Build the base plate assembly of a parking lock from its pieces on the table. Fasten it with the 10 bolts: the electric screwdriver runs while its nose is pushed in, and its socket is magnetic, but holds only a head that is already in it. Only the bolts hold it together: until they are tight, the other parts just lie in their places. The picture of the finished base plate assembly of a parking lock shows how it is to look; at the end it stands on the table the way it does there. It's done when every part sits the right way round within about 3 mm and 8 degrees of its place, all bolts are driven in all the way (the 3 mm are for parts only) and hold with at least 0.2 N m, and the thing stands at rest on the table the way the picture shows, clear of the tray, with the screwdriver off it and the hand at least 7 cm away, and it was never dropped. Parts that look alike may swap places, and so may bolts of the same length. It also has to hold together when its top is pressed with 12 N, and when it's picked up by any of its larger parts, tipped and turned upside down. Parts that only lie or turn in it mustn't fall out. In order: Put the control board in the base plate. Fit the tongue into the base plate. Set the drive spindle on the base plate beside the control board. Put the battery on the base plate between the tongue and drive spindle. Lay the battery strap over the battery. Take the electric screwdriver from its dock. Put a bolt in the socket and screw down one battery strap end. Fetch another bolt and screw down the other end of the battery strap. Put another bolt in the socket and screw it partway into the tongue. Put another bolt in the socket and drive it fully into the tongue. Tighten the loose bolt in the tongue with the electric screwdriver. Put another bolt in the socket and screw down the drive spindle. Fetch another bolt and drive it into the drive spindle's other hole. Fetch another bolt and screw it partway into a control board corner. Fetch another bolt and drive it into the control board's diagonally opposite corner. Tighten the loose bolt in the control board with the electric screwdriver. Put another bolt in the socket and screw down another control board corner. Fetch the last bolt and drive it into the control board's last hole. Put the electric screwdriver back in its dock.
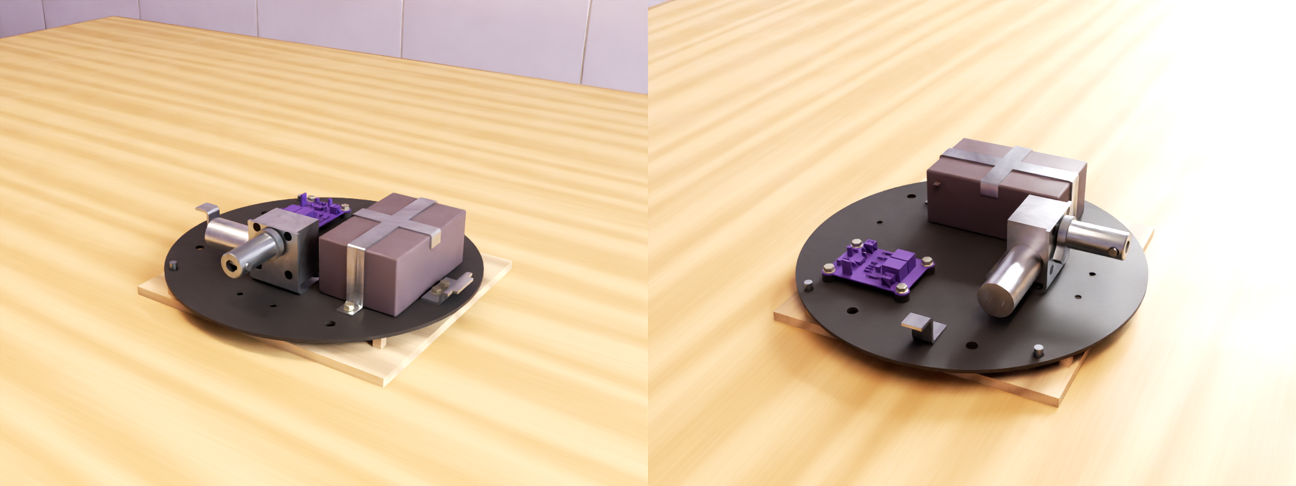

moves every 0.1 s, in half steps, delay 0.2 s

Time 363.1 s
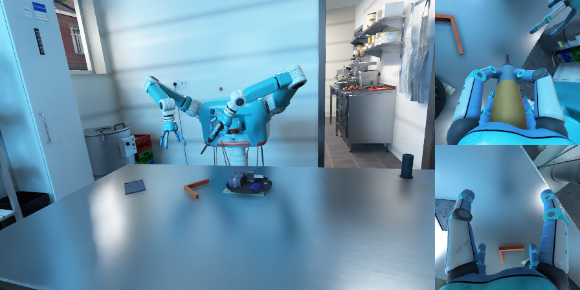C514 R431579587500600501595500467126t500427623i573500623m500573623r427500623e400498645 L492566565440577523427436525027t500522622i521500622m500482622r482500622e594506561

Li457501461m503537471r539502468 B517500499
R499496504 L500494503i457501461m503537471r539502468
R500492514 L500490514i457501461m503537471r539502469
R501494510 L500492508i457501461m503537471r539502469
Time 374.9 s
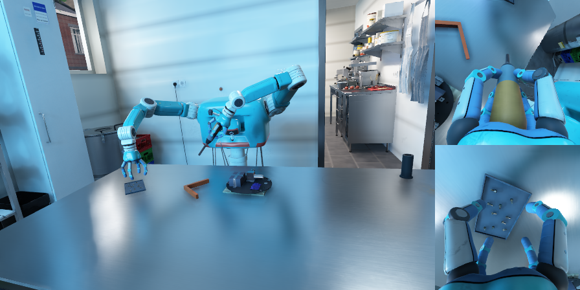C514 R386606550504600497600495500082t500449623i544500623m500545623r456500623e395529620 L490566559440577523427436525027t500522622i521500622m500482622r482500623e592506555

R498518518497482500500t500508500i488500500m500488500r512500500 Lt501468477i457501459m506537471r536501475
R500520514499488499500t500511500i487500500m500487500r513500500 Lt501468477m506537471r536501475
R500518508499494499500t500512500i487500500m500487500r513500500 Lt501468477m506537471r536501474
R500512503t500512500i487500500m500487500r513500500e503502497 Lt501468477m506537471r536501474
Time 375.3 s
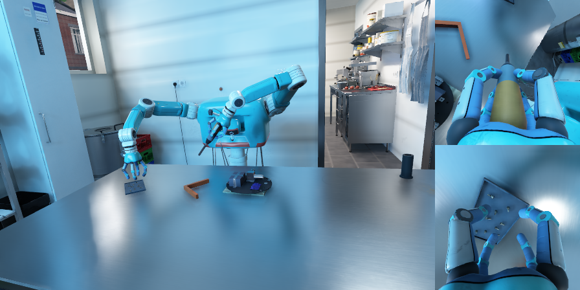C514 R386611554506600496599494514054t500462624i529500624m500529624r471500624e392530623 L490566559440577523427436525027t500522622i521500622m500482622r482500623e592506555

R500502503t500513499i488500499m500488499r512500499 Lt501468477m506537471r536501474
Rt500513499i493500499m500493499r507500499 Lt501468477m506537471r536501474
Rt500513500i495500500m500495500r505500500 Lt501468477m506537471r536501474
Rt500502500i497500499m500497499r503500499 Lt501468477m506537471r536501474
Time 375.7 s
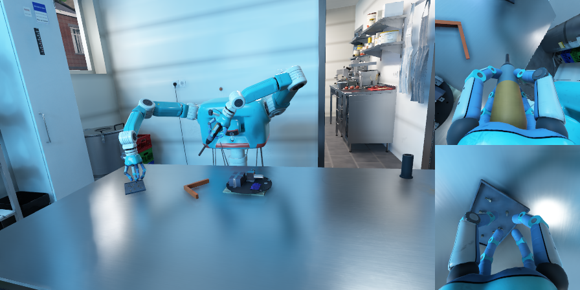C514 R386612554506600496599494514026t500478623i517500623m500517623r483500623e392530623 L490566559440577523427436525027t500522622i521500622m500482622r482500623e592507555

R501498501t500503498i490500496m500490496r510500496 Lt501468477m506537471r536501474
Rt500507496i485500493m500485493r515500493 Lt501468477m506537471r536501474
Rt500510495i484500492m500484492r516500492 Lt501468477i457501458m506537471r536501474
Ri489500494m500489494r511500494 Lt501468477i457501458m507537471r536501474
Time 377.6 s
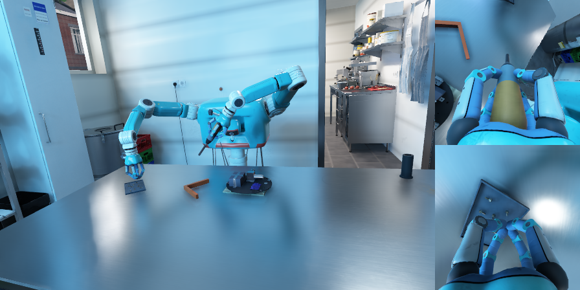C514 R386612554506600496599494514004t500489619i506500619m500507620r494500619e392530623 L490566559440577523427436525027t500522622i521500622m500482622r482500623e592507555

Lt501468477i457501458m507537470r535501474
Lt501468477i457501458m507537470r535501474
Lt501468477i457501458m507537470r535501474
Lt501468477i457501458m507537470r535501474
Lt501468477i457501458m507537470r535501474
Lt501468477i457501458m507537470r535501474
Lt501468477i457501458m507537470r535501474
Lt501468477i457501458m507537470r535501474
Lt501468477i457501458m507537470r535501474
Lt501468477i457501458m507537470r535501474
Lt501468477i457501458m507537470r535501474
Lt501468477i457501458m507537470r535501474
Lt501468477i457501458m507537470r535501474
Lt501468477i457501458m507537470r535501474
Lt501468477i457501458m507537470r535501474
Lt501468478i457501458m507537471r535501475
Lt501468478i457501458m507537471r535501475
Lt501468478i457501458m507537471r535501475
Lt501468478i457501458m507537471r535501475
Lt501468478i457501458m507537471r535501475
Lt501468478i457501458m507537471r535501475
Lt501468478i457501458m507537471r535501475
Lt501468478i457501458m507537471r535501475
Lt501468478i457501458m507537471r535501475
Lt501468478m507537471r535501475
Lt501468478m507537471r535501475
Lt501468478m507537471r535501475
Lt501468478m507537471r535501475
Lt501468478m507537471r535501475
Lt501468478m507537471r535501475
Lt501468478m507537471r535501475
Lt501468478m507537471r535501475
Lt501468478m507537471r535501475
Lt501468478m507537471r535501475
Lt501468478m508537471r535501475
Lt501468478m508537471r535501475
Lt501468478m508537471r535501475
Lt501468478m508537471r535501475
Lt501468478m508537471r535501475
Lt501468478m508537471r535501475
Lt501468478m508537471r535501475
Lt501468478m508537471r535501475
Lt501468478m508537471r535501475
Lt501468478m508537471r535501475
Lt501468478m508537471r535501475
Lt501468478m508537471r535501475
Lt501468478m508537470r535501475
Lt501468478m508537470r535501475
Lt501468478m508537471r535501475
R501498501i492500495r508500495 Lt501468478m508537471r535501475
R501504501t500502499m500490494 Lt501468478m508537471r535501475
R501510501500498500500 Lt501468478m508537470r535501475
R499512501 Lt501468478m508537470r535501475
R499512501 Lt501468478m508537470r535501475
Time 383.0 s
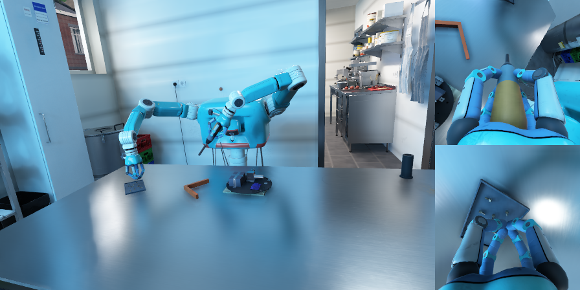C514 R386614554506600496599494515004t500490619i506500619m500507619r494500619e392531622 L490566559440577523427436525027t500522622i521500622m500482622r481500623e592507555

R501512501 Lt501468478m508537470r535501475
R501510501 Lt501468478m508537470r534501475
R501508501 Lt501468478m508537470r534501475
R500506503 Lt501468478m508537470r534501475
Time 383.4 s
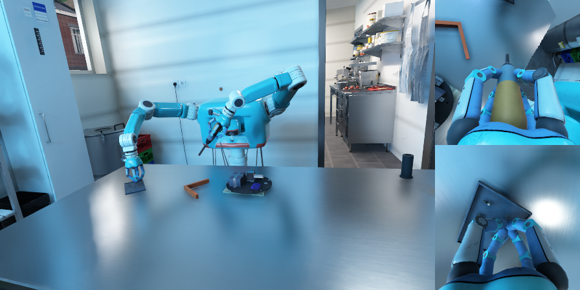C514 R386617554506600496599494515004t500490619i506500619m500507619r494500619e393533622 L490566559440577523427436525027t500522622i521500622m500482622r481500623e592507555

Lt501468478m508537470r534501475
Lt501468478m508537470r534501475
Lt501468478m508537470r534501475
Lt501468478m508537470r534501475
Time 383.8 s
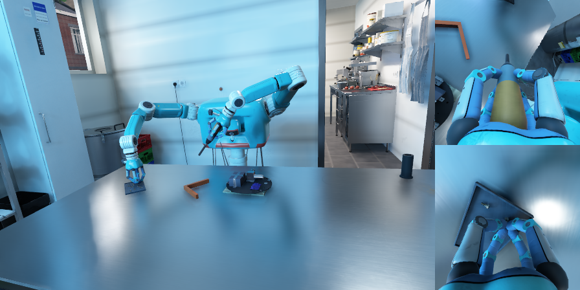C514 R386618554506600496599494515004t500490619i506500619m500507619r494500619e392534622 L490566559440577523427436525027t500522622i521500622m500482622r481500623e592507555

Lt501468478m508537470r534501475
Lt501468478m508537470r534501475
R501498501 Lt501468478m508537470r534501475
R503500500 Lt501468478m508537470r534501475
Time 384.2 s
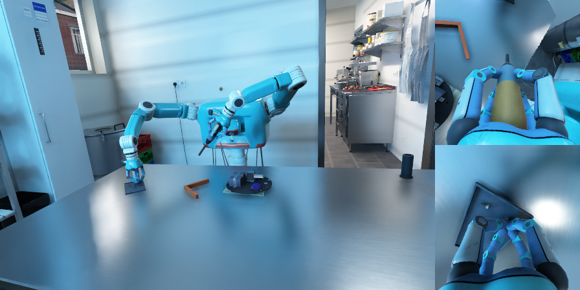C514 R386618554506600496599494515004t500490619i506500619m500507619r494500619e392534622 L490566559440577523427436525027t500522622i521500622m500482622r481500623e592507555

Lt501468478m508537470r534501475
Lt501468478m508537470r534501475
Lt501468478m508537470r534501475
Lt501468478m508537470r534501475
Lt501468478m508537470r534501475
Rt500501500i491500496m500489495r509500496 Lt501468478m508537470r534501475
R501498501i490500495r510500495 Lt501468478m508537470r534501475
R501500501t500503498i488500493m500486492r512500493 Lt501468478m508537470r534501475
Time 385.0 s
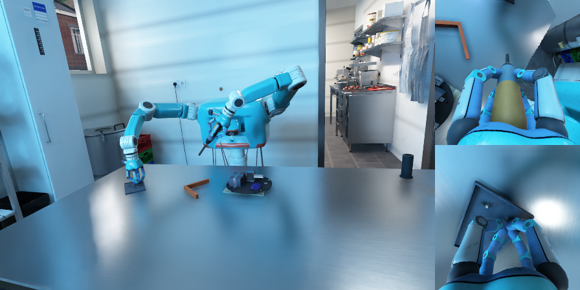C514 R386619554506600496599494515004t500490619i506500619m500507620r494500619e393534621 L490567559440577523427436525027t500522622i521500622m500482622r481500623e592507555

R500502503t500504498i486500492m500485491r514500492 Lt501468478m508537470r534501475
R499502504 Lt501468478m508537470
Lt501468478m508537470
R499504504 Lt502468478m508537470
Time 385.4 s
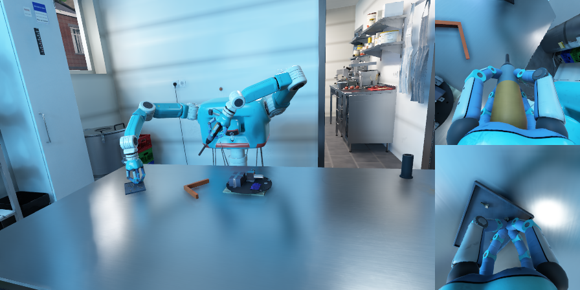C514 R386619554506600496599494515003t500490619i505500620m500507620r495500620e393534621 L491566559440577523427436525027t500522622i521500622m500482622r481500623e592507555

R501498501t500504498m500484491 Lt502468478m508537470
Lt502468478m508537470
Rr514500491 Lt502468478m508537470
Ri486500491 Lt502469478m508537470
Lt502469478m508537470
Lt502469478m508537470
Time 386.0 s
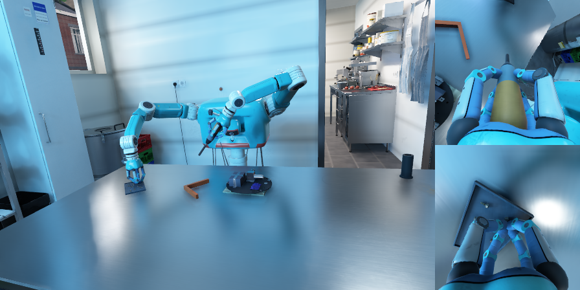C514 R386619554506600496599494515002t500491618i505500620m500507621r495500620e393534621 L490566559440577523427436525027t500522622i521500622m500482622r481500623e592507555

R499494501 Lt502469479m508537471r534501476
R499484501 Lt502469479m508537471r534501476
R499468499t500501500i490500494m500487493r511500494 Lt502469478m508537470
R503452494t500503499i487500492m500485491r514500492 Lt502469478m508537470
R506444486501500501500t500501500i491500495m500489494r509500495 Lt502469478m508537470
R514446466501500504500t500504498i487500492m500485491r513500492 Lt502469479m508537471r534501476
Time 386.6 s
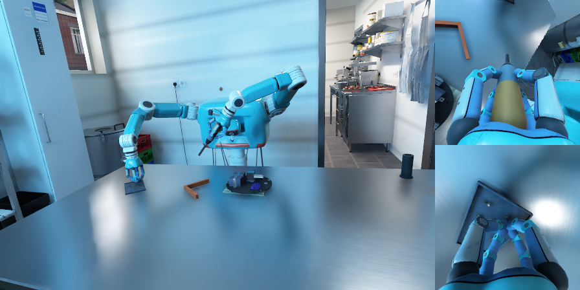C514 R386614553506600496599494515003t500491619i505500620m500507621r495500621e393531622 L490567559440577523427436525027t500522622i521500622m500482622r481500623e592507555

R520452449503500506500i488500492m500486491r512500492 Lt502469479m508537471r534501476
R519460448506500506500t500501500i494500496m500491495r506500496 Lt502469478m508537470
R516468456506500506500t500496503i504500501m500502500r496500501 Lt502469478m508537470
R512476469t500494504i509500503m500507502r491500503 Lt502469478m508537470
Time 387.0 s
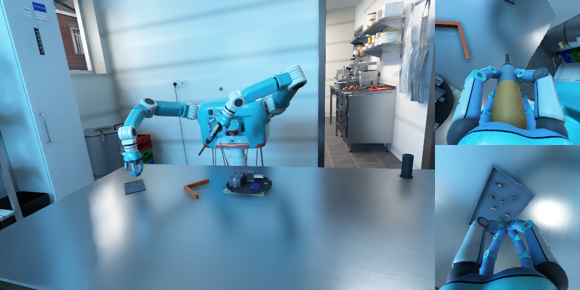C514 R389603543503600499599497515003t500491619i505500621m500507621r495500621e400530614 L490567559440577523427436525027t500522622i521500622m500482622r481500623e592506555

R507484479500500503500r492500502 Lt502469479m508537471r534501476
R504492490m500505501 Lt502469479m508537471r534501476
Lt502469479m508537471r534501476
Ri502500500 Lt502469478i457500457m508537470
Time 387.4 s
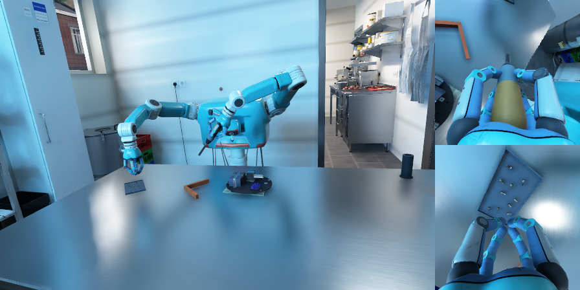C514 R391600538501600500599499515014t500486623i512500623m500513623r488500623e405532609 L490566559440577523427436525027t500522622i521500622m500482622r481500623e592506555

R500496503r499500500 Lt502469479m508537470r534501476
Lt502469479m508537470r534501476
Lt502469479m508537471r534501476
Lt502469479m508537471r534501476
Lt502469479m508537471r534501476
Lt502469479m508537470r534501476
Lt502469479m508537470r534501476
Lt502469479m508537470r534501476
Lt502469479m508537470r534501476
Lt502469479m508537470r534501476
Lt502469479m508537470r534501476
Lt502469479m508537470r534501476
Lt502469479m508537470
Lt502469479m508537470
Lt502469479m508537470
Lt502469479m508537470
Lt502469479m508537470
Lt502469479m508537470
Lt502469479m508537470
Lt502469479m508537470
Lt502469479m508537470
Lt502469479m508537470
Lt502469479m508537470
Lt502469479m508537470
Lt502469479m508537470
Lt502469479m508537470
Lt502469479m508537470
Lt502469479m508537470
Lt502469479m508537470r534501475
Lt502469479m508537470r534501475
Lt502469479m508537470r534501475
Lt502469479m508537470
Lt502469479m508537470r534501475
Lt502469479m508537470r534501475
Lt502469479m508537470r534501475
Lt502469479m508537470r534501475
Lt502469479m508537470r534501475
Lt502469479m508537470r534501475
Lt502469479m508537470r534501475
R500498500500504500500 Lt502469479m508537470r534501475
R499504493497516500500 Lt502469479m508537470r534501475
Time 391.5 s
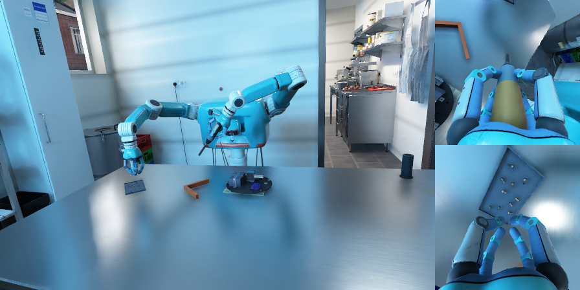C514 R391600538501600500599499515016t500485623i515500623m500515623r485500623e405531609 L490566559440577523427436525027t500522622i520500622m500482622r481500623e592507555

R496512487493532499500 Lt502469479m508537470r534501475
R492522480489550497500 Lt502469479m508537470r534501475
R492528477486556497500 Lt502469479m508537470r534501475
R493534479487548498500 Lt502469479m508537470r534501475
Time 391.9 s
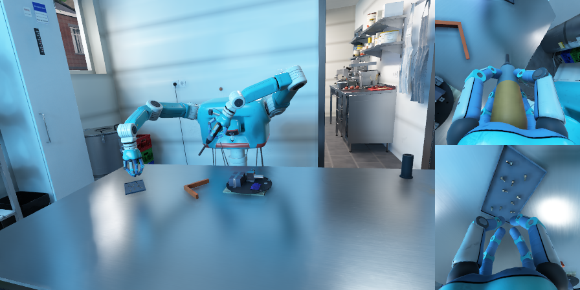C514 R390602536501600496600499497016t500485623i515500623m500515623r485500623e406534607 L490567559440577523427436525027t500522622i520500622m500482622r481500623e592507555

R494536486490536498500 Lt502469479m508537470r534501475
R497530494496520499500 Lt502469479m508537470r534501475
R500520500 Lt502469479m508537470r534501475
Lt502469479m508537470r534501475
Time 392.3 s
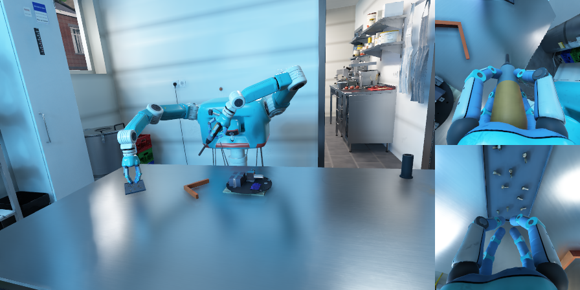C514 R388611532500599488593496464016t500485623i515500623m500515623r485500623e407539606 L490567559440577523427436525027t500522622i520500622m500482622r481500623e592507555

Lt502469479m508537470r534501475
Lt502469479m508537470r534501475
Lt502469479m508537470r534501475
Lt502469479m508537470r534501475
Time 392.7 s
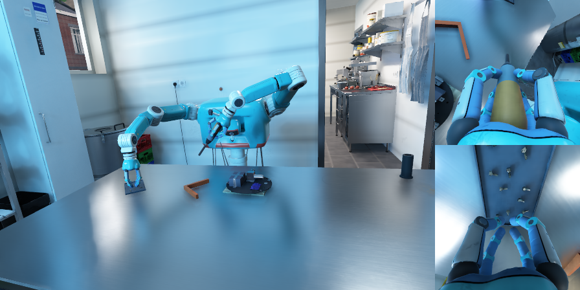C514 R388612532500599488593495464016t500485623i515500623m500515623r485500623e407540606 L490566559440577523427436525027t500522622i520500622m500482622r481500623e592506555

Lt502469479m508537470r534501475
Lt502469479m508537470r534501475
Lt502469479m508537470r534501475
Lt502469480m508537470r534501475
Lt502469480m508537470r534501475
Lt502469480m508537470r534501475
R501500501499502501500 Lt502469479m508537470r534501475
R501506501499504501500 Lt502469479m508537470r534501475
R501510501499504499500 Lt502469479m508537470r534501475
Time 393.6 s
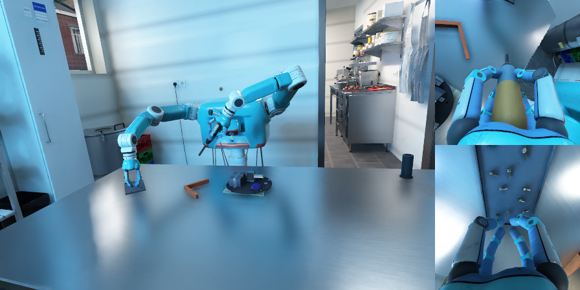C514 R388613531500599488593496463016t500485623i515500623m500515623r485500623e407540606 L490566559440577523427436525027t500522622i520500622m500482622r481500623e592507555

R501512501 Lt502469479m508537470r534501475
R501512501 Lt502469479m508537470r534501475
R501512501 Lt502469479m508537470r534501475
R500510503 Lt502469479m508537470r534501475
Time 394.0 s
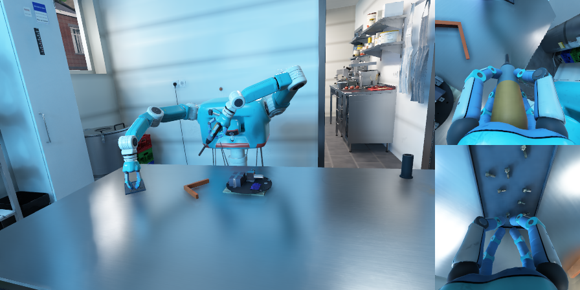C514 R389616531500599487592495462016t500485623i515500623m500515623r485500623e407542606 L490566559440577523427436525027t500522622i520500622m500482622r481500623e592507555

R500508503 Lt502469479m508537470r534501475
R501504501 Lt502469479m508537470r534501475
Lt502469479m508537470r534501475
Lt502469479m508537470r534501475
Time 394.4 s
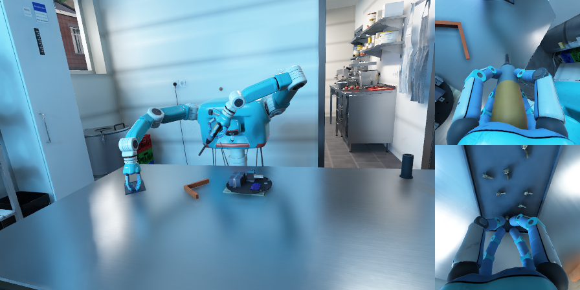C514 R388618532500599487592495462016t500485623i514500623m500515623r485500623e407543606 L491566559440577523427436525027t500522622i520500622m500482622r481500623e592506555

Lt502469479m508537470r534501475
Ri501500501 Lt502469479m508537470r534501475
Lt502469479m508537470r534501475
Rt500505500i496500501m500495500r505500500 Lt502469479m508537470r534501475
R500502503 Lt502469480m508537470r534501475
R499502504t500505500i496500500m500495500r505500500 Lt502469480m508537470r534501475
R499502504t500505500i496500500m500494500r505500500 Lt502469479m508537470r534501475
R499502504t500504500i496500500m500495500r505500500 Lt502469479m508537470r534501475
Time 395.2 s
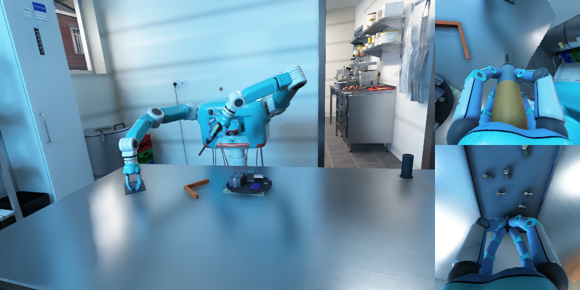C514 R388618532500599487592495462008t500490623i510500623m500511623r489500623e407543606 L491566559440577523427436525027t500522622i520500622m500482622r481500623e592507555

R501504504t500504501m500494500r505500500 Lt502469479m508537470r534501475
R501504504t500505500i495500500m500494499r506500499 Lt502469480m508537470r534501475
Rt500502499i498500499m500496498r505500498 Lt502469480m508537470r534501475
Rt500508495i488500494m500486493r514500493 Lt502469479m508537470r534501475
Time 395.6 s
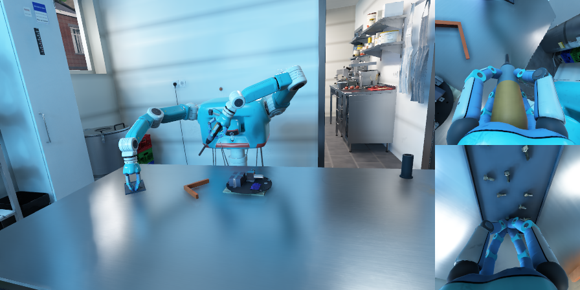C514 R388618532500599487592495462001t500494624i508500623m500508625r491500625e406543606 L491566559440577523427436525027t500522622i520500622m500482622r481500623e592507555

R501502504t500513492i481500488m500479487r521500487 Lt502469479i457501457m508537470r534501475
R500496506t500515490i479500486m500476484r524500484 Lt502469479i457501457m508537470r534501475
R499488504t500515491 Lt502469480i457501457m508537470r534501475
R500480503m500477485 Lt502469480i457501457m508537470r534501475
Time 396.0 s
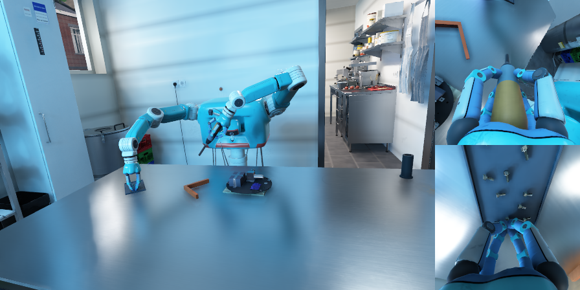C514 R388618532500599487592495462000t500495623i506500623m500506624r493500624e406542606 L490567559440577523427436525027t500522622i520500622m500482622r481500623e592507555

R501474501 Lt502469480i457501457m508537470r534501475
R503474503 Lt502469479i457501457m508537470r534501475
Lt502469479i457501457m508537470r534501475
R500492503 Lt502469479i457501457m508537470r534501475
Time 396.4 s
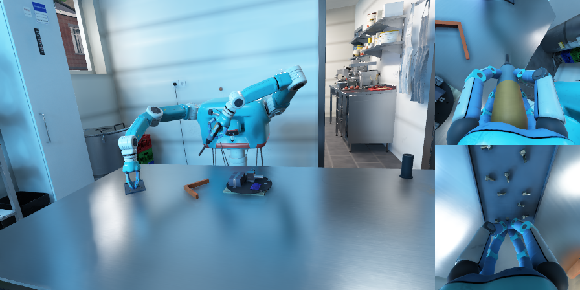C514 R388613532500599487592495462000t500496623i506500623m500506624r493500624e405540607 L490566559440577523427436525027t500522622i520500622m500482622r481500623e592506555

Lt502469480i457501457m508537470r534501475
Lt502469480i457501457m508537470r534501475
Lt502469480i457501457m508537470r534501475
Lt502469479i457501457m508537470r534501475
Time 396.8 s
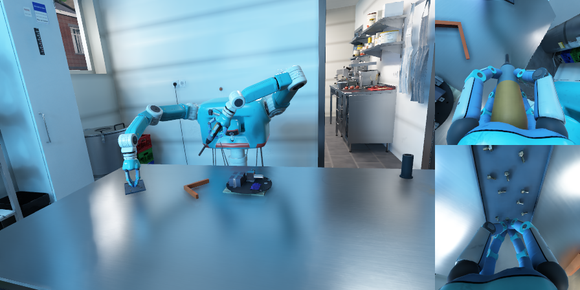C514 R388613533500599487592495462000t500496623i506500623m500506624r493500624e405539607 L490566559440577523427436525027t500522622i520500622m500482622r482500623e592507555

Lt502469479i457501457m508537470r534501475
Lt502469479i457501457m508537470r534501475
Lt502469480i457501457m508537470r534501475
Lt502469480i457501457m508537470r534501475
Lt502469480i457501457m508537470r534501475
Lt502469479i457501457m508537470r534501475
Lt502469479i457501457m508537470r534501475
Lt502469480i457501457m508537470r534501475
Lt502469480i457501457m508537470r534501475
Lt502469480i457501457m508537470r534501475
Lt502469479i457501457m508537470r534501474
Lt502469479i457501457m508537470r534501474
Lt502469480i457501457m508537470r534501475
Lt502469480i457501457m508537470r534501475
Lt502469480i457501457m508537470r534501475
Lt502469479i457501457m508537470r534501475
Lt502469479i457501457m508537470r534501475
Lt502469480i457501457m508537471r534501475
Lt502469480i457501457m508537470r534501475
Lt502469480i457501457m508537470r534501475
Lt502469479i457501457m508537470r534501475
Lt502469479i457501457m508537470r534501475
Lt502469480i457501457m508537471r534501475
Lt502469480i457501457m508537470r534501475
Lt502469480i457501457m508537470r534501475
Lt502469479i457501457m508537470r534501475
Lt502469479i457501457m508537470r534501475
Lt502469480i457501457m508537471r534501475
Lt502469480i457501457m508537470r534501475
Lt502469480i457501457m508537470r534501475
Lt502469480i457501457m508537471r534501475
Lt502469480i457501457m508537471r534501475
Lt502469480i457501457m508537471r534501475
Lt502469479i457501457m508537470r534501475
Lt502469479i457501457m508537470r534501475
Lt502469480i457501457m508537471r534501475
Lt502469480i457501457m508537470r534501475
Lt502469480i457501457m508537471r534501475
Lt502469480i457501457m508537471r534501475
Lt502469480i457501457m508537471r534501475
Lt502469480i457501457m508537471r534501475
Lt502469480i457501457m508537471r534501475
Lt502469480i457501457m508537471r534501475
Lt502469480i457501457m508537471r534501475
Lt502469480i457501457m508537471r534501475
Lt502469480i457501457m508537471r534501475
Lt502469480i457501457m508537471r534501475
Lt502469480i457501457m508537471r534501475
Lt502469480i457501457m508537471r534501475
Lt502469480i457501457m508537471r534501475
Lt502469480i457501457m508537471r534501475
Lt502469480i457501457m508537471r534501475
Lt502469480i457501457m508537471r534501475
Lt502469480i457501457m508537471r534501475
Lt502469480i457501457m508537471r534501475
Lt502469480i457501457m508537471r534501475
Lt502469480i457501457m508537471r534501475
Lt502469480i457501457m508537471r534501475
R506496503500496500500 Lt502469480i457501457m508537471r534501475
R515496507497482500500 Lt502469480i457501457m508537471r534501475
R528494512494464500500 Lt502469480i457501457m508537471r534501475
R544492516493446501500 Lt502469480i457501457m508537471r534501475
R556492518490432501500e480472525 Lt502469480i457501457m508537471r534501475
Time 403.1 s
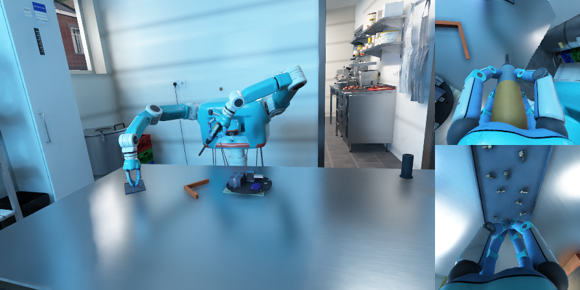C514 R390613533502599486596495471000t500496623i506500623m500506624r493500624e403537609 L490567559440577523427436525027t500522622i520500622m500482622r482500623e592507555

R565492520489422500500 Lt502469480i457501457m508537471r534501475
R568492523489418500500 Lt502469480i457501457m508537471r534501475
R566490522486416500500 Lt502469480i457501457m508537471r534501475
R566492525484416501500 Lt502469480i457501457m508537471r534501475
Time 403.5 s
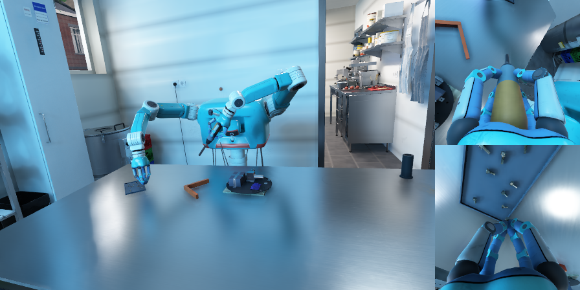C514 R403612537510598482597495525000t500496623i506500623m500506624r493500624e398532615 L491567559440577523427436525027t500522622i520500622m500482622r482500623e592507555

R566494525483416503500 Lt502469480i457501457m508537471r534501475
R568492523480416503500 Lt502469480i457501457m508537471r534501475
R568492523479418504500 Lt502469480i457501457m508537471r534501475
R569494522476418504500 Lt502469480i457501457m508537471r534501475
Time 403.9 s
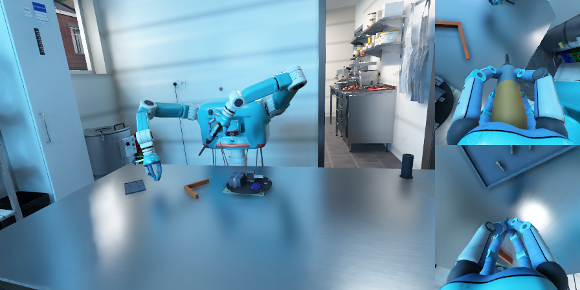C514 R419611541521596480563503578000t500496623i506500623m500506624r493500624e394533620 L490566559440577523427436525027t500522622i520500622m500482622r482500623e592507555

R569494522473418504500 Lt502469480i457501457m508537471r534501475
R569494522472420503500e494510506 Lt502469480i457501457m508537471r534501475
R569492522470420504500 Lt502469480i457501457m508537471r534501475e499498499
R569492522466420505500 Lt502469480i457501457m508537471r534501475
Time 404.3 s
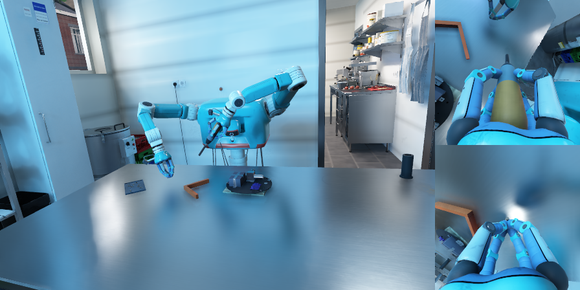C514 R434610546531592478506521598000t500496623i506500623m500506624r493500624e392535621 L490567559440577523427436525027t500522622i520500622m500482622r482500623e592507555

R568492521465422504500 Lt502469480i457501457m508537471r534501475
R568498523463424505500 Lt502469480i457501457m508537471r534501475
R569492519460424505500 Lt502469480i457501457m508537471r534501475
R571490521459426507500 L506494500t502469480i457501457m508537471r534501475
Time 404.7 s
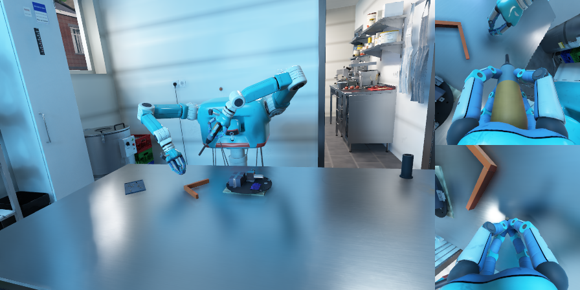C514 R452609551543587477445546570000t500496623i506500623m500506624r493500624e392538622 L490567559440577523427436525027t500522622i520500622m500482622r482500623e592507555

R570492523456426507500 L517496497t502469480i457501457m508537471r534501475
R570494523453428507500 L531502492t502469480i457501457m508537471r534501475
R569494522452428505500 L547506485t502469480i457501457m508537471r534501475
R565492523455432505500 L560508481t502469480i457501457m508537471r534501475
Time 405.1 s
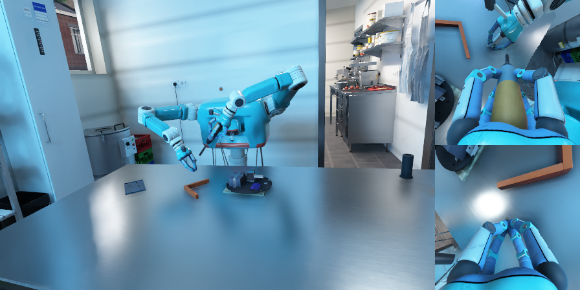C514 R466608556551582476419556520000t500496623i506500623m500506624r493500624e392542620 L493567558440577523427436525027t500522622i520500622m500482622r482500623e595507555

R559490520458438505500 L571510481497500500500t502469480i457501457m508537471r534501475
R551492517465448504500 L571510481t502469480i457501457m508537471r534501475
R535494513475462503500 L554512486t502468479i457501457m508537471r534501475
R521496507484476501500 L531514492t502468479i457501457m508537471r534501475
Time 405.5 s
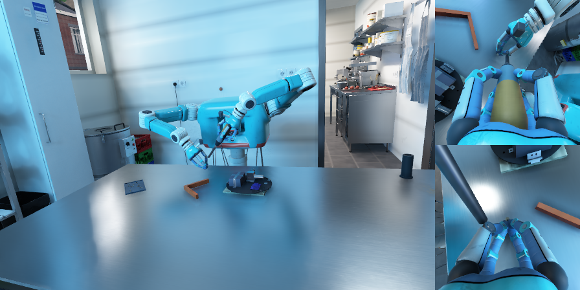C514 R480606561561576477424548457000t500496623i506500623m500506624r493500624e394548618 L508570553440577522427436525027t500522622i520500622m500482622r482500623e609511556

R508496503 L510514499t502469480i457501457m508537471r534501475e504502501
R503496503 L499510501t502469480i457501457m508537471r534501475
R500496503500500500500 Lt502469479i457501457m508537471r534501475
L500498503t502468479i457501457m508537471r534501475
